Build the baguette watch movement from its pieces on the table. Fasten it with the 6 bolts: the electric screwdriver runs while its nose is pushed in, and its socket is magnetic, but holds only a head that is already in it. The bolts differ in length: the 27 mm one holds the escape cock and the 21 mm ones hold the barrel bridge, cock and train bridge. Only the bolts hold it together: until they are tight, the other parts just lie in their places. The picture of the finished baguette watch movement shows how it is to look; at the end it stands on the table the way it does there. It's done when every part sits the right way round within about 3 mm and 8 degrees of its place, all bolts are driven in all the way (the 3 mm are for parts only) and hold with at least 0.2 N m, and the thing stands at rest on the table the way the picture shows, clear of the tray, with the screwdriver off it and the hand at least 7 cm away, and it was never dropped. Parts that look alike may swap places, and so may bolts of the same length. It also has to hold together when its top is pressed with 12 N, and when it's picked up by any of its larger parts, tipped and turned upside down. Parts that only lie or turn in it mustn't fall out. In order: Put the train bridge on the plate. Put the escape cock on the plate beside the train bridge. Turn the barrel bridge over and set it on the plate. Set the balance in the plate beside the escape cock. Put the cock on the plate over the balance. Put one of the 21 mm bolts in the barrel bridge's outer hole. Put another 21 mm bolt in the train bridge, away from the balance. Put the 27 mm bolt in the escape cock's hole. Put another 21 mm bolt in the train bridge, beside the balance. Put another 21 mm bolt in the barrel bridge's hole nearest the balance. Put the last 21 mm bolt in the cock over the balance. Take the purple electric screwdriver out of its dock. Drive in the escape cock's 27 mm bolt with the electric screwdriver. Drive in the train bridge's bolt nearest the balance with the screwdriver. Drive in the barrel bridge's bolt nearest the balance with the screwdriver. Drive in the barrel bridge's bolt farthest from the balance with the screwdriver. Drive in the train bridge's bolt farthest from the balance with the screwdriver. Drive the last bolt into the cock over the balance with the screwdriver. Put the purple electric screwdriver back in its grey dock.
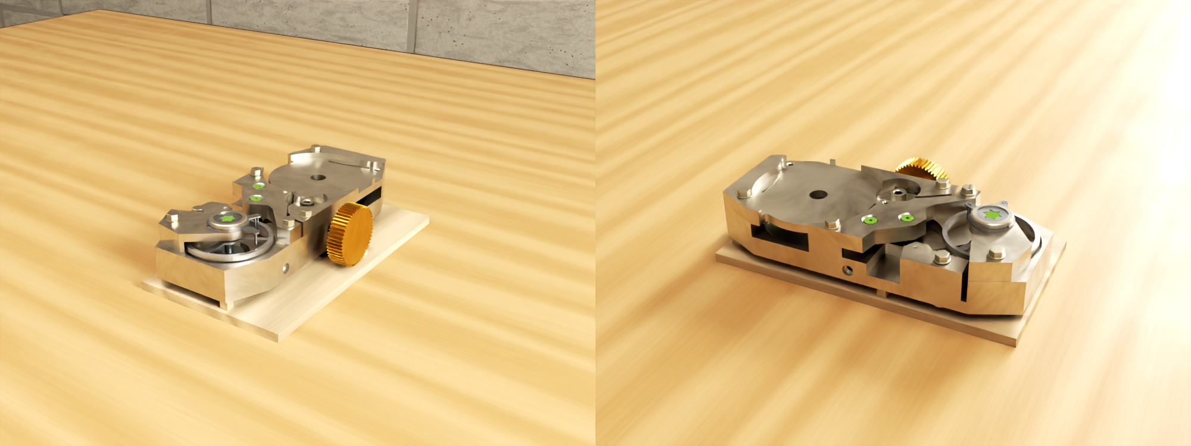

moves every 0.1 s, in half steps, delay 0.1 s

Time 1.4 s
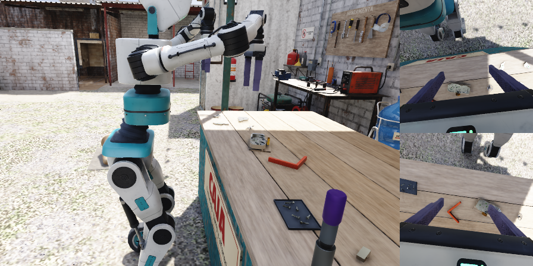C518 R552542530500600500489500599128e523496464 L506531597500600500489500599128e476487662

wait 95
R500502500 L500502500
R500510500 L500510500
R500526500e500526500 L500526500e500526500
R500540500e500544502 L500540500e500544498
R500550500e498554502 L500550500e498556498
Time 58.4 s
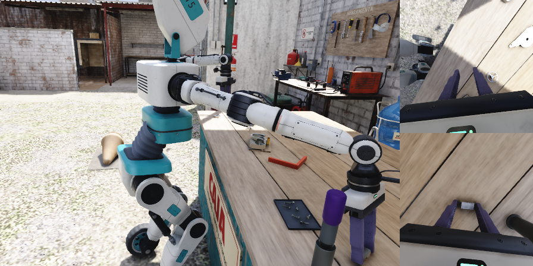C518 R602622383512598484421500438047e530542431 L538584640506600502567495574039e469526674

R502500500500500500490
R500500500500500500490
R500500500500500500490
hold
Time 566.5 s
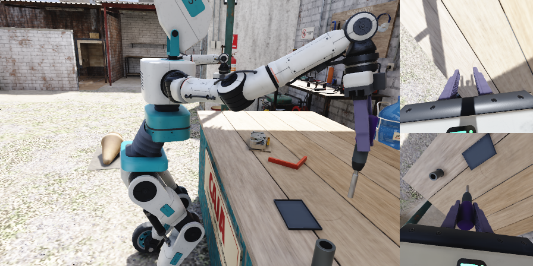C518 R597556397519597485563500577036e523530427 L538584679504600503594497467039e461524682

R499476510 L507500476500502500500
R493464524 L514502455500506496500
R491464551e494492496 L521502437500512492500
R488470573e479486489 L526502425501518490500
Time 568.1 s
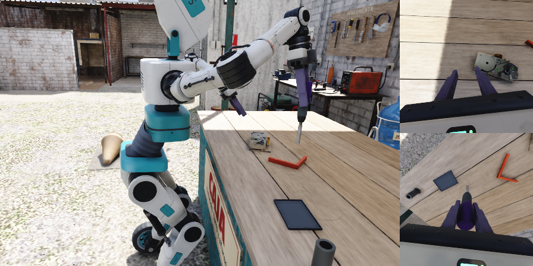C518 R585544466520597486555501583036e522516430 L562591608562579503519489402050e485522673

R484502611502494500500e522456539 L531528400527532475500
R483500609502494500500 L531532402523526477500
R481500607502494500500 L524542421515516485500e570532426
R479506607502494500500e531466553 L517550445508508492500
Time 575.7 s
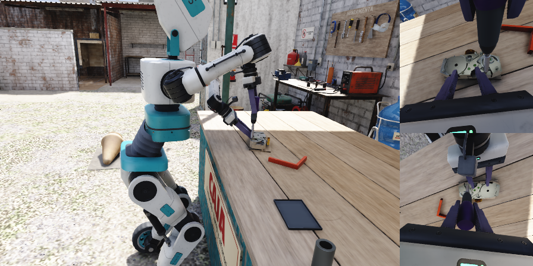C518 R569576567522597490541500591036e549502499 L570610581577564501494509401050e512537649

R500506500
R500506500 L498504500
R500506500
R500508500
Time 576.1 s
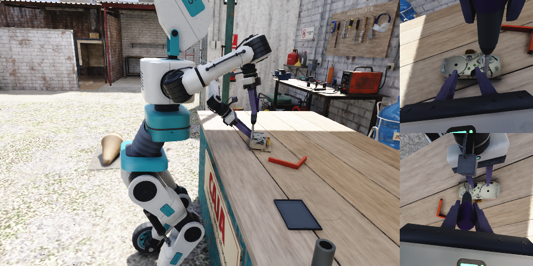C518 R569577567522597490541500591036e549502499 L570610581577564501494508401050e512537649

hold
R500508498
L498504500502502502500
R500510498
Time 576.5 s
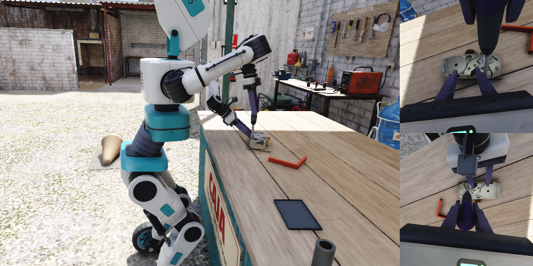C518 R569578567522597491541499591036e549502499 L570610581577564501494508400050e512538649

hold
R500506500
R500508500
R500510500
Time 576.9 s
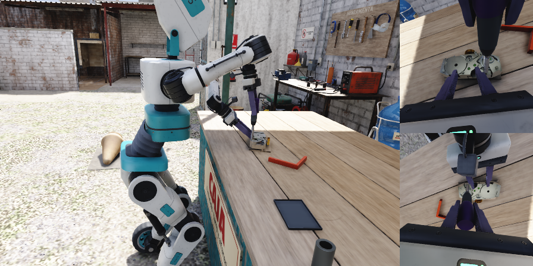C518 R569578567522597491541500591036e549503499 L570610581577564501494509401050e512537649

hold
hold
hold
hold
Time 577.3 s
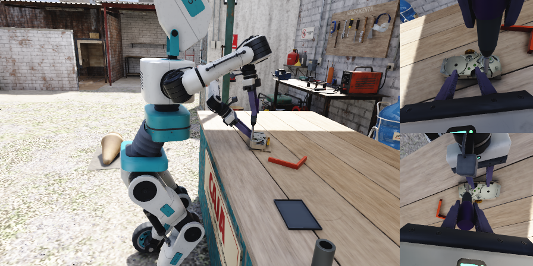C518 R569579567522597490541500591036e549503499 L570610581577564501494509401050e512537649

hold
hold
hold
R500508500
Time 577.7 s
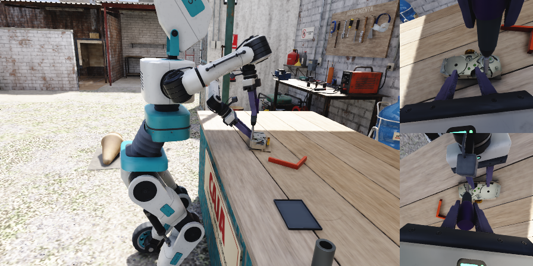C518 R569579567522597490541500591036e549503499 L570610581577564501494509401050e512537649

hold
R500508500
hold
R500510500
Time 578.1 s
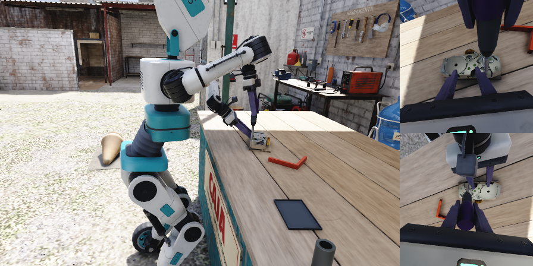C518 R569579567522597490541500591036e549503499 L570610581577564501494509401050e512537649

hold
hold
hold
hold
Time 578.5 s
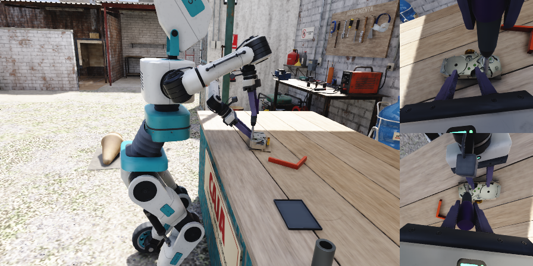C518 R569579567522597490541500591036e549503499 L570610581577564501494509401050e512537649

hold
R500510500
hold
hold
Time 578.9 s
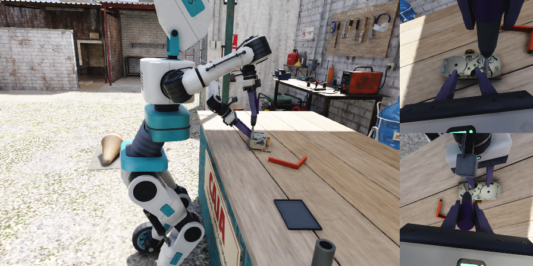C518 R569579567522597490541500591036e550503499 L570610581577564501494509401050e512537649

hold
R502508500
hold
hold
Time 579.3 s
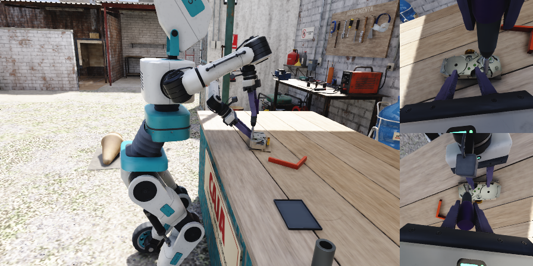C518 R569579567522597490541500591036e550503499 L570610581577564501494509401050e512537649

R500510498
hold
hold
hold
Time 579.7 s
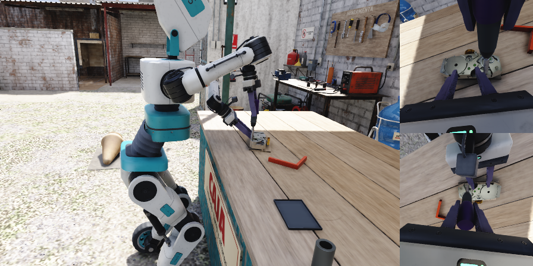C518 R569580567522597491541500591036e550503499 L570610581577564501494509401050e512537649

hold
hold
R500510500
hold
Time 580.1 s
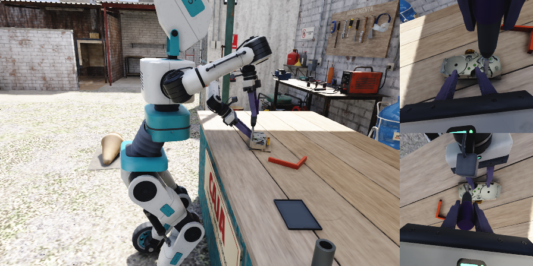C518 R569580567522597491541500591036e550503499 L570610581577564501494509401050e512537649

R500510500
hold
hold
R500510498
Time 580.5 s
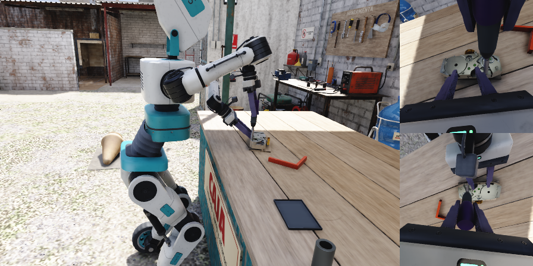C518 R569580567522597490541500591036e550503499 L570610581577564501494509401050e512537649

hold
hold
R502510500
hold
